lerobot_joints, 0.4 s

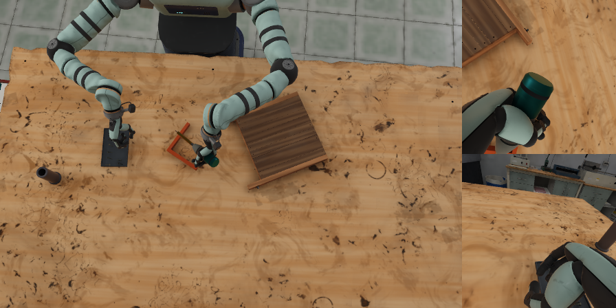R joints 76 66 -38 109 84 -95 128, 647 -192 79, 15 49 -86, 84 -52 -16, 4, tips 15 27 91, 15 51 91, 6 36 61. L joints 107 47 -59 77 -129 89 -32, 736 51 163, 60 -70 -40, 3 -48 88, 0, tips 14 -44 99, 19 -44 104, 4 -34 99. Torso joints 82. Base. Camera 1035 175 1466, -25 -1 -97, -5 100 1
{"right_j1.pos": 75.7, "right_j2.pos": 65.5, "right_j3.pos": -38.2, "right_j4.pos": 109.1, "right_j5.pos": 84.0, "right_j6.pos": -95.2, "right_j7.pos": 127.6, "right_grip.pos": 5, "right_thumb_x.pos": 14.8, "right_thumb_y.pos": 27.2, "right_thumb_z.pos": 90.5, "right_index_x.pos": 15.1, "right_index_y.pos": 51.5, "right_index_z.pos": 91.4, "right_middle_x.pos": 5.7, "right_middle_y.pos": 35.8, "right_middle_z.pos": 61.2, "left_j1.pos": 107.0, "left_j2.pos": 46.9, "left_j3.pos": -59.5, "left_j4.pos": 76.7, "left_j5.pos": -128.5, "left_j6.pos": 88.8, "left_j7.pos": -32.3, "left_grip.pos": 0, "left_thumb_x.pos": 14.2, "left_thumb_y.pos": -43.6, "left_thumb_z.pos": 98.7, "left_index_x.pos": 19.2, "left_index_y.pos": -44.2, "left_index_z.pos": 103.8, "left_middle_x.pos": 4.2, "left_middle_y.pos": -33.6, "left_middle_z.pos": 98.7, "t1.pos": 82.0, "forward.pos": 0.0, "left.pos": 0.0, "turn_left.pos": 0.0}

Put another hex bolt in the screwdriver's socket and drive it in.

{"right_j1.pos": 80.6, "right_j2.pos": 61.8, "right_j3.pos": -46.0, "right_j4.pos": 99.2, "right_j5.pos": 80.3, "right_j6.pos": -106.2, "right_j7.pos": 129.9, "right_grip.pos": 8, "right_thumb_x.pos": 14.8, "right_thumb_y.pos": 25.8, "right_thumb_z.pos": 90.9, "right_index_x.pos": 15.0, "right_index_y.pos": 52.6, "right_index_z.pos": 91.4, "right_middle_x.pos": 4.7, "right_middle_y.pos": 36.3, "right_middle_z.pos": 62.4, "left_j1.pos": 104.0, "left_j2.pos": 51.8, "left_j3.pos": -57.5, "left_j4.pos": 78.6, "left_j5.pos": -121.5, "left_j6.pos": 83.4, "left_j7.pos": -52.0, "left_grip.pos": 0, "left_thumb_x.pos": 26.0, "left_thumb_y.pos": -59.6, "left_thumb_z.pos": 88.6, "left_index_x.pos": 15.9, "left_index_y.pos": -27.6, "left_index_z.pos": 94.8, "left_middle_x.pos": 4.2, "left_middle_y.pos": -33.6, "left_middle_z.pos": 99.7, "t1.pos": 82.1, "forward.pos": 0.0, "left.pos": 0.0, "turn_left.pos": 0.0}
